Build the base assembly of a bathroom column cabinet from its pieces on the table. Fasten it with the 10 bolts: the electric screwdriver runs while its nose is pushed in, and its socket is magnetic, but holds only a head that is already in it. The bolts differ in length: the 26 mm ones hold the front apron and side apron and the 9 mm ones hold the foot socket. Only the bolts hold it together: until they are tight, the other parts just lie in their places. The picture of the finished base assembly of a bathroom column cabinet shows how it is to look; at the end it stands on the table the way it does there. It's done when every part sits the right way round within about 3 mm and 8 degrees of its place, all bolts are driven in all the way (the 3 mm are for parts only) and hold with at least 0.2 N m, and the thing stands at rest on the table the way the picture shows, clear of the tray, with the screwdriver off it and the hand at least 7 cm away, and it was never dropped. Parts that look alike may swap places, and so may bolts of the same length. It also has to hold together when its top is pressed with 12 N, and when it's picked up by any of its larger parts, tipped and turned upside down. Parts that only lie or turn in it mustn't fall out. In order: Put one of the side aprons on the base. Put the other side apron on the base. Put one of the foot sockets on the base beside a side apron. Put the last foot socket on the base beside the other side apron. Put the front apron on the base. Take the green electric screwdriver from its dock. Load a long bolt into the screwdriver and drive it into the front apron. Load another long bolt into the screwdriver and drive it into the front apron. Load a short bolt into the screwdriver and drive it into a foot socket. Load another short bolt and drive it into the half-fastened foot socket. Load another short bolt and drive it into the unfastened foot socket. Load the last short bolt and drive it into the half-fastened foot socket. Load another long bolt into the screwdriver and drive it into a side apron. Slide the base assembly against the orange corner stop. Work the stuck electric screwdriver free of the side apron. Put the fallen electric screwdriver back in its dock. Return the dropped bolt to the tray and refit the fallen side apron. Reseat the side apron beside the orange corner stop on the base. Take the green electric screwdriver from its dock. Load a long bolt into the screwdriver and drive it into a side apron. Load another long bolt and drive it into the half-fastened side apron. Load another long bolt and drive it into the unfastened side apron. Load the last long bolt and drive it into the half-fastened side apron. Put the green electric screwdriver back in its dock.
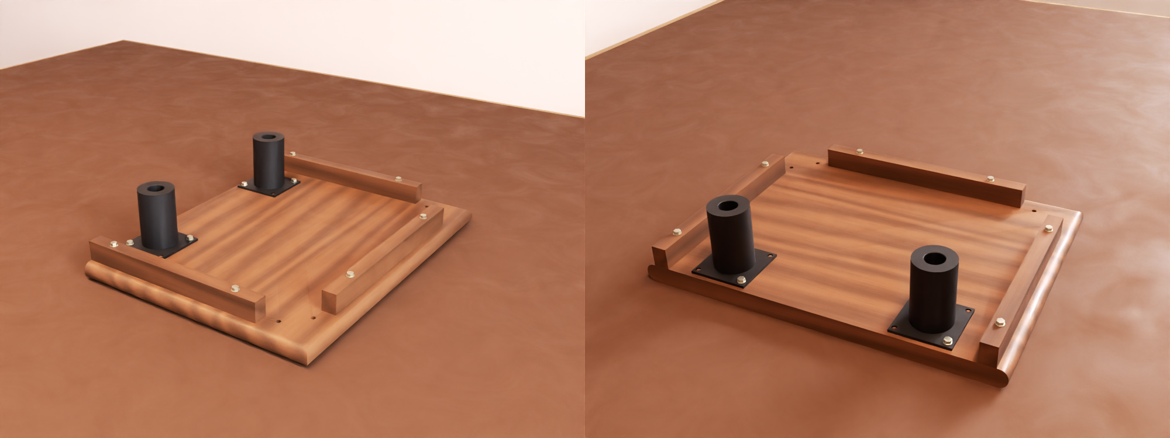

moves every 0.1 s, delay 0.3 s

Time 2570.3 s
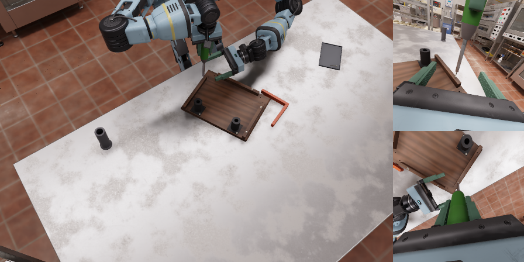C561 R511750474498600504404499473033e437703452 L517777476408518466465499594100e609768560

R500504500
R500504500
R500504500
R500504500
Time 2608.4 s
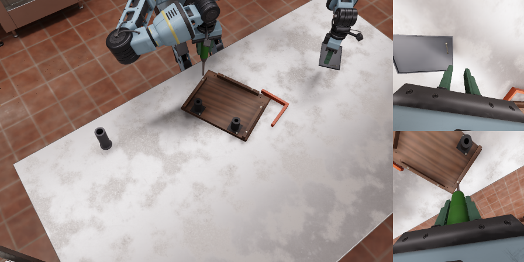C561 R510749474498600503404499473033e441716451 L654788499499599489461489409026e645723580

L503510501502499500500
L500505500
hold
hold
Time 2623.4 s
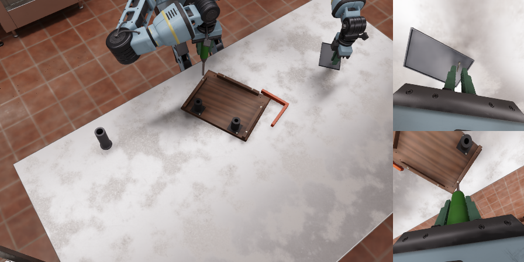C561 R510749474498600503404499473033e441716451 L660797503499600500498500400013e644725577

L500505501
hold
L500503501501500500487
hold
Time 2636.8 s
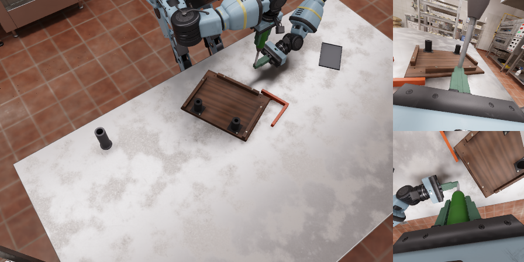C561 R566743483498600503419500442033e495698456 L565780483419508442442499581000e640732571

R500502500
hold
hold
hold
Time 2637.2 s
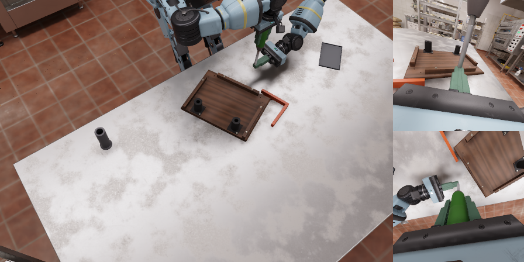C561 R566743483498600503419500442033e495698456 L565780483419507442442499581000e640732571

hold
hold
hold
L500498500500500500514
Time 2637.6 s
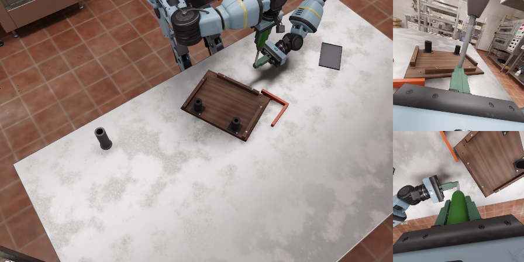C561 R566743483498600503419500442033e495698456 L565780483419508442442499581000e640732571

L500499500
R500500500
L502499501
R499500501 L506498504
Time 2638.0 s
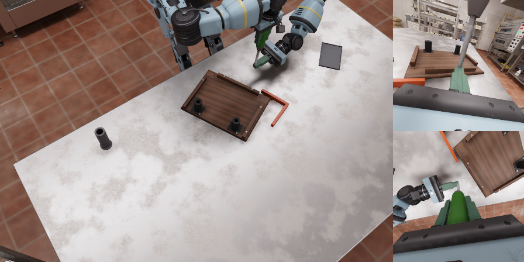C561 R566743483498600502419500442033e495698456 L565780483419508442442499581012e640732571

R497498499 L511500508
R493494496 L516500511
R489487493 L515499510
R485478491 L510499508499500500504
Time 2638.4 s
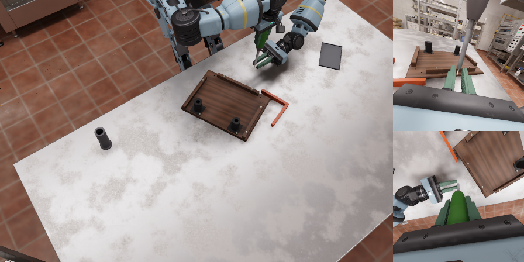C561 R565743483498600503419500442033e495698455 L567779485419507442442499581014e641731573

R475479486 L502500504
R463489479 L495500498500500500511
R455496475 L484498492501500499500
R452499474 L474496487501500499516
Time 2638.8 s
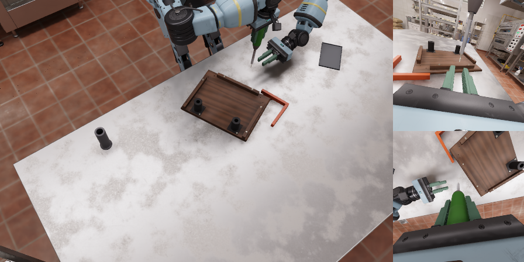C561 R558736479498600503419500442033e487695453 L572779488419507442441500581018e643730577

R452500474 L466494482501500499500
R454499473e450504498 L462493479501500499519
R455499474 L459492476501500498500
R455499476 L457492475501500498519
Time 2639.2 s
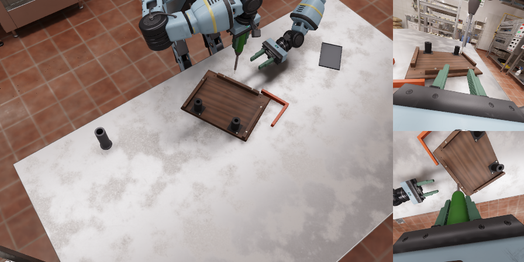C561 R538735467499600503419501442033e465698449 L561777483419509442442499581045e640731570

R454499476501500501500 L456492475501500498500
R454498476e455504511 L458493476502500498518
R455498476 L458493477e474507472
R456499476e461504514 L458492477501499498508
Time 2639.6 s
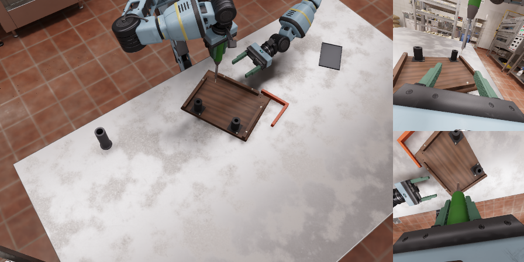C561 R517735456498600504419501442033e444701451 L543774472419512442442500582078e632735557

R462506479 L458497480
R472510483 L459491477500500498500
R483522490 L462498481502500498500e470506476
R493524495e491508504 L467497483
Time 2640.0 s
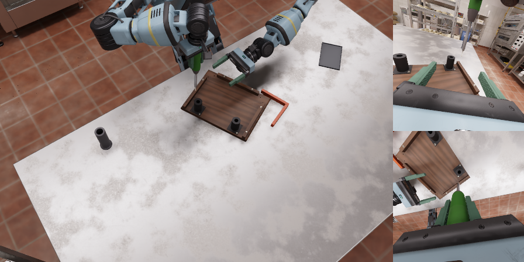C561 R499735446499600504419501442033e427703457 L524770461420515442442500581100e619737545

R498521499 L472499486
R501512499 L478501488500500499500
R501506500 L483505491
L486510492
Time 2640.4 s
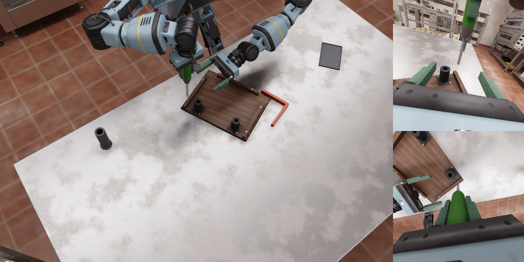C561 R494746443498600504419501442033e422707459 L508769453420517443442499581100e607739536

L489511493
L492508495
L495505498
hold
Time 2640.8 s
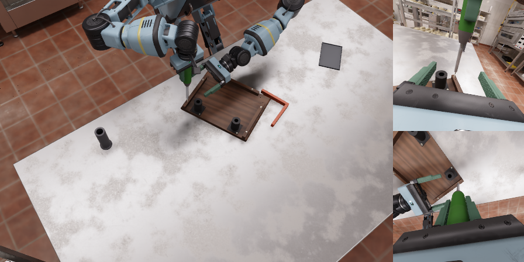C561 R494747443498600504419501442033e421707459 L502773449420518443442500582100e599740532

hold
hold
hold
hold
hold
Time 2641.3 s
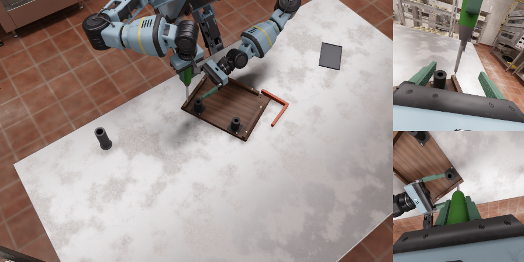C561 R494747443498600504419501442033e421707459 L500774449420518443442500582100e597741531

hold
hold
hold
hold
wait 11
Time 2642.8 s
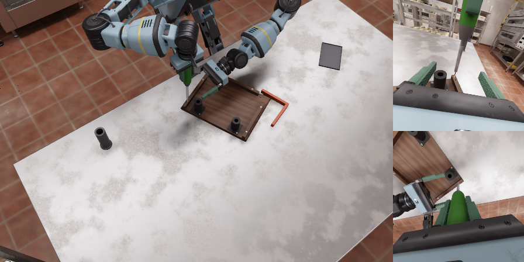C561 R494747443498600504419501442033e421707459 L501774449420518443442500581100e597741531

hold
hold
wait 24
R500500501
R499502502
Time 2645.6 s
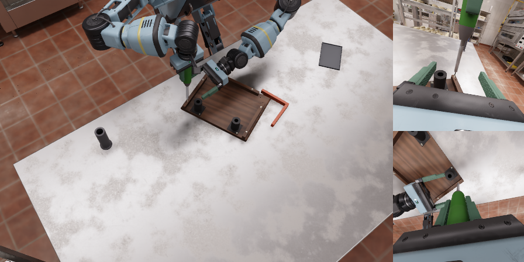C561 R494747443498600504419501442033e421707459 L500774449420518443442500581100e597741531

R498503503
R498503504499500499500
R498501503
R499500502
hold
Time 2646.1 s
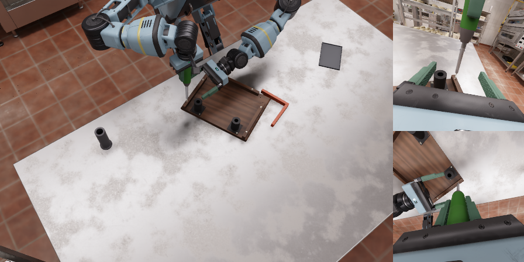C561 R493749444499600503419501442033e420708460 L501774449420518443442500581100e597741531

hold
hold
hold
hold
hold
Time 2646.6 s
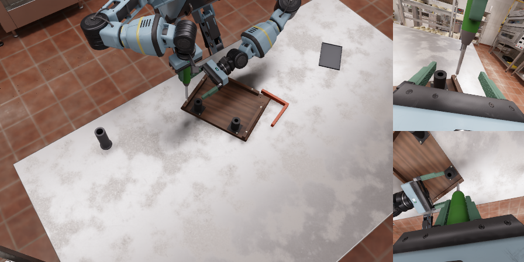C561 R493749444499600503419501442033e420708460 L500774449420518443442500581100e597741531

hold
hold
hold
hold
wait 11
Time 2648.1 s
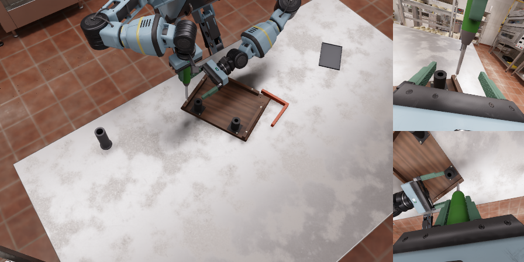C561 R493749444499600503419501442033e420708460 L500774449420518443442500581100e597741531

hold
hold
hold
hold
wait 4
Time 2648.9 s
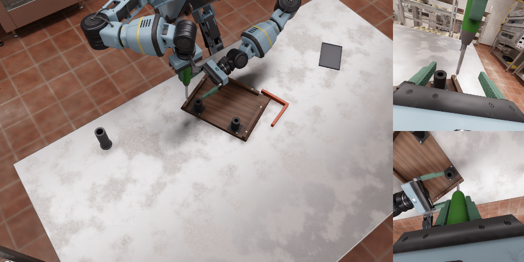C561 R493749444499600503419501442033e420708460 L500774449420518443442500581100e597741531

hold
hold
hold
hold
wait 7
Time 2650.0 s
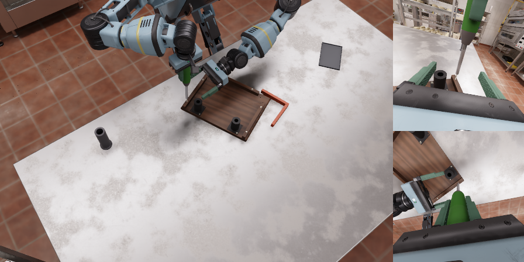C561 R493749444499600503419501442033e420708460 L500774449420518443442500581100e597741531

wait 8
R498499500
hold
hold
R500500500
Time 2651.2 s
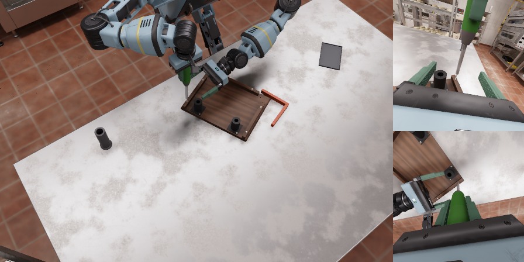C561 R493749444499600503419501442033e419708460 L501774449420518443442500581100e597741531

R499502500
R499503500
R500503500
R500499500
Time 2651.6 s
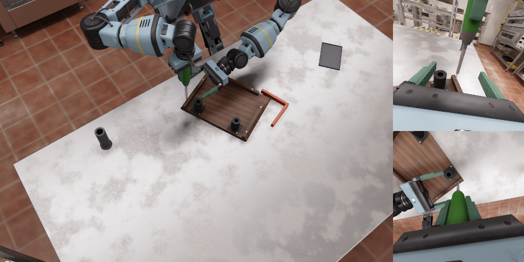C561 R493750444499600503419501442033e419708460 L501774449420518443442500581100e597741531

hold
hold
hold
hold
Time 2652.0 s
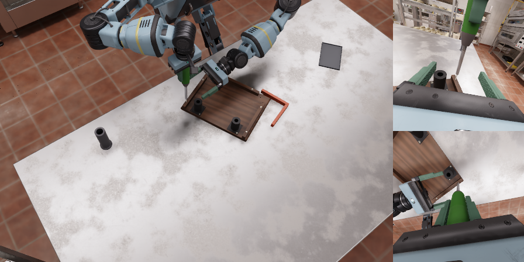C561 R492750444499600503419501442033e419708460 L501774449420518443442500581100e597741531

hold
hold
hold
hold
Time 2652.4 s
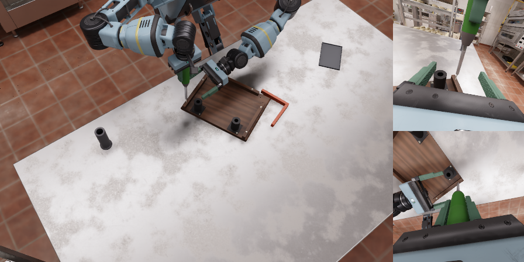C561 R492750444499600503419501442033e419708460 L500774449420518443442500581100e597741531

hold
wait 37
R501499501
hold
hold
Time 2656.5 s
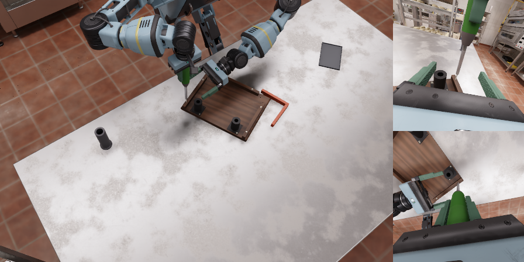C561 R492750444499600503419501442033e419708460 L500774449420518443442500581100e597741531

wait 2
R500501501
R500502501
R500504501
R500504501
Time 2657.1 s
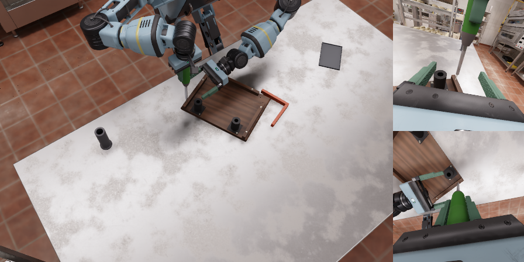C561 R493750444499600503419501442033e419708460 L500774449420518443442500581100e597741531

R501504500
R501504500
R501504500
R500505501
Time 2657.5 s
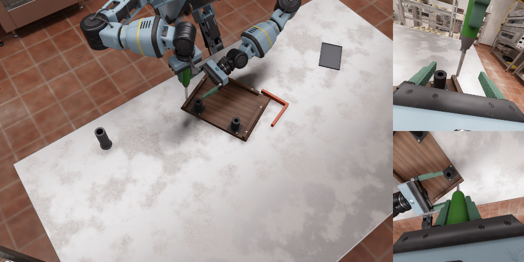C561 R493752445499600503419501442033e419709460 L500774449420518443442500581100e597741531

R500504500
R500503500
R499503500
R500499500
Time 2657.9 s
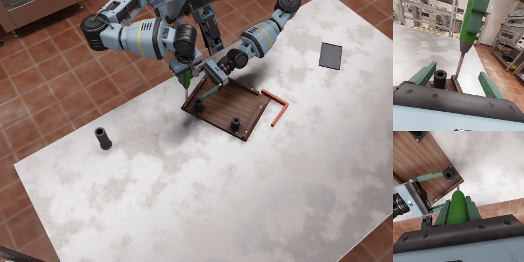C561 R493755445499600503419500442033e419710460 L500774449420518443442500581100e597741531

hold
hold
hold
hold
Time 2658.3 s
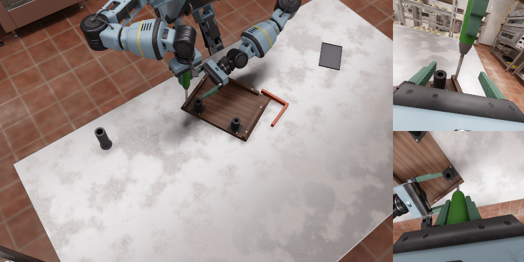C561 R493755444499600503419501442033e419710460 L500774449420518443442500581100e597741531

hold
hold
hold
hold
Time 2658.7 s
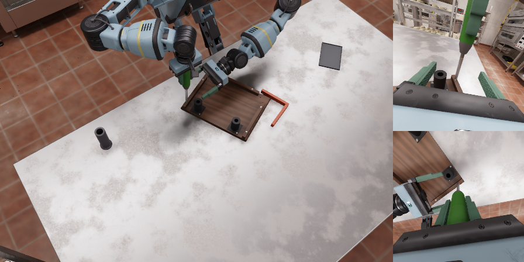C561 R493755444499600503419501442033e419710460 L501774449420518443442500581100e597741531

hold
hold
hold
hold
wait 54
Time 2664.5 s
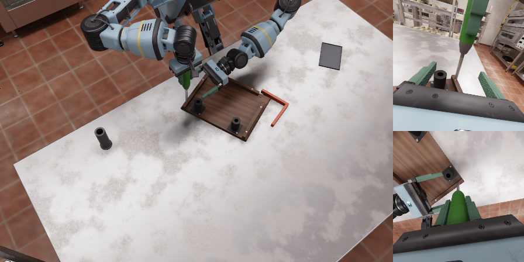C561 R493755444499600503419501442033e419710460 L500774449420518443442500581100e597741531

hold
hold
hold
R499499500
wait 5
